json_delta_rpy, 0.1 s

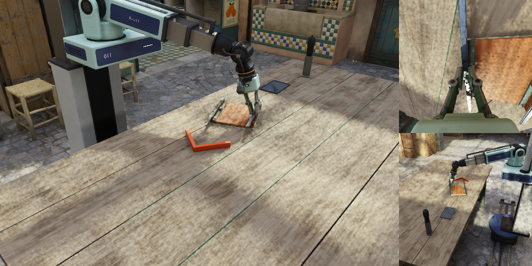R 660 229 59, 24 12 -96, -90 -35 -27, 11. Base. Camera 1292 -750 610, -60 63 -50, 73 68 0

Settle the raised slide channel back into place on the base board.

{"arm": {"position": {"x": 0.7, "y": 0.6, "z": 0.7}, "rotation": {"roll": -0.4, "pitch": 0.4, "yaw": 0.0}, "grip": 0.00}}
